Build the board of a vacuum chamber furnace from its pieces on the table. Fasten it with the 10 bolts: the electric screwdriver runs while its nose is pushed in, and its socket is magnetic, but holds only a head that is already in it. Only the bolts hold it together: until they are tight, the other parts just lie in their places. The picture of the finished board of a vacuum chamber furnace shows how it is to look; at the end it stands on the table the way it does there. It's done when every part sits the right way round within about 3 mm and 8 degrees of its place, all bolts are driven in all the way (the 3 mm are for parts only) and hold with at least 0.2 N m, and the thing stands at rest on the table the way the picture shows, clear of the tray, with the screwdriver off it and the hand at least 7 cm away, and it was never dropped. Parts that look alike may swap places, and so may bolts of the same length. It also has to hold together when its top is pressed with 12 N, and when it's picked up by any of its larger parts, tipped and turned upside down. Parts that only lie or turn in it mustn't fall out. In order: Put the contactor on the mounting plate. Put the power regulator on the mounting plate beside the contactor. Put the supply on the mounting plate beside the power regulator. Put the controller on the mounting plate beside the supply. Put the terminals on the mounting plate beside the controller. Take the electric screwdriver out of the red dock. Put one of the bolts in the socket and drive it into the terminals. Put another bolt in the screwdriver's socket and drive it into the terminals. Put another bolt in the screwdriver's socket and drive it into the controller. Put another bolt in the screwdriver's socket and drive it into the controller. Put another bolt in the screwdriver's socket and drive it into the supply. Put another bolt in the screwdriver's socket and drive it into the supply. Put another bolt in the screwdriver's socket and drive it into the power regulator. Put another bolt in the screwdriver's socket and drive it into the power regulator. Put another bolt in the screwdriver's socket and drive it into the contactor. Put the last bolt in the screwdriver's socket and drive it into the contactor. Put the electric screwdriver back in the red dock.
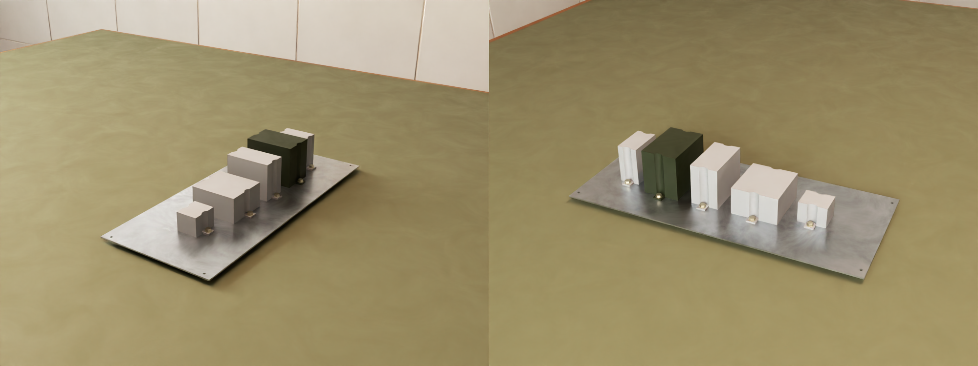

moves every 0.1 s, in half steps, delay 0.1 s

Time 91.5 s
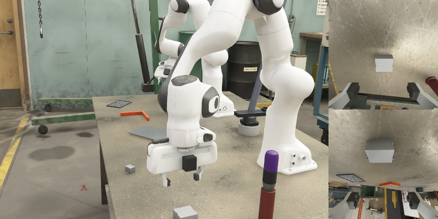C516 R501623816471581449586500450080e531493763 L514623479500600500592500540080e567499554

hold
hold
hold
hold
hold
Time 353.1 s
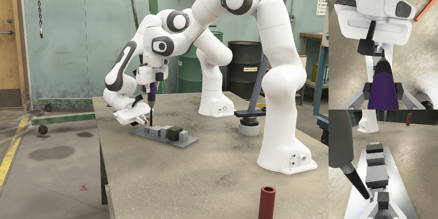C516 R478635657570535437432503426000e506520720 L485599662499600500557500582037e574496601

L494504494
L496504496
L498506500
L498506500
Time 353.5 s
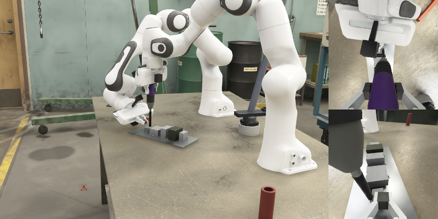C516 R478635657570535437432503426000e506520720 L484600661499600501557500582037e573496601

L500506500
L500504500
L502506500
L502506500
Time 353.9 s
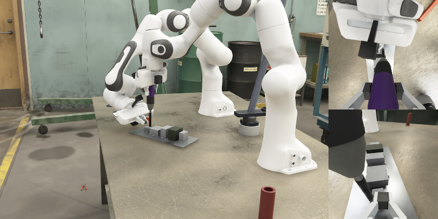C516 R478635657570535437432503426000e506520720 L484602661499600501557500582037e572497601

L504506500
L502504498
L502504498
hold
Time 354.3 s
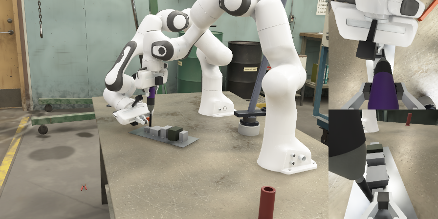C516 R478635657570535437432503426000e506520720 L484602661498600501557500582037e573497601

hold
L502504500498500498500
hold
hold
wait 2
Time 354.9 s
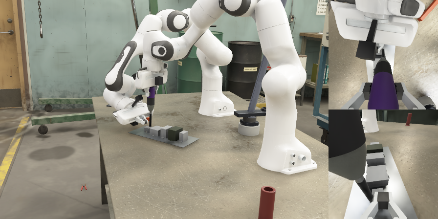C516 R478635657570535437432503426000e506520720 L484602661498600501557501582037e572497601

hold
hold
hold
hold
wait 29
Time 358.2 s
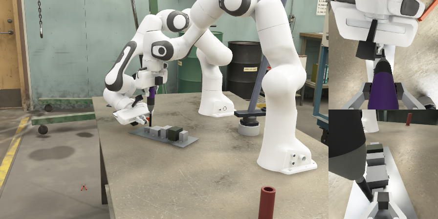C516 R478635657570535437432503426000e506520720 L484602661498600501557501582037e572497601

hold
hold
hold
hold
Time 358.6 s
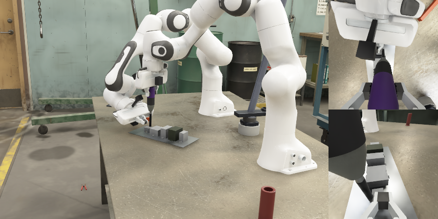C516 R478635657570535437432503426000e506520720 L484602661498600501557501582037e572497601

hold
R500502500 L500506498
R500508500
R500512500 L502506498
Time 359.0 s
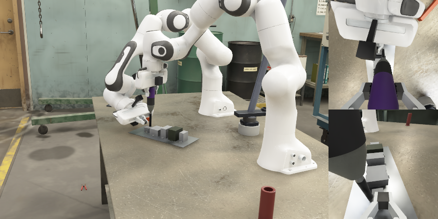C516 R478636657570535437432503426000e505520720 L484603661498600501557500582037e572497601

R500512500 L502508500
R502508502
R502506502
R500506500
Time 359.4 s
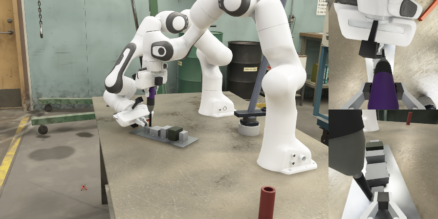C516 R478638658570535437432503426000e505521719 L484603661498600501557500582037e572497602

R500506500
R500506500
hold
R502506502 L502508500
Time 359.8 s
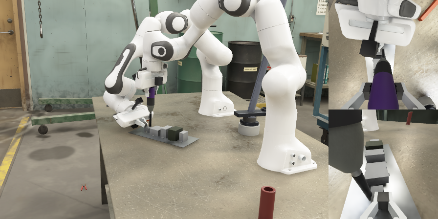C516 R478638657570534437432502426000e504522719 L484603661498600501557501582037e572497602

hold
hold
hold
hold
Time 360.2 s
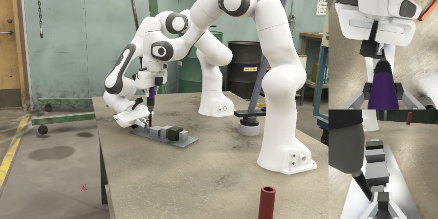C516 R478638658570534437432502426000e504522719 L484603661498600500557501582037e572497602

L502508498
hold
L500508498
hold
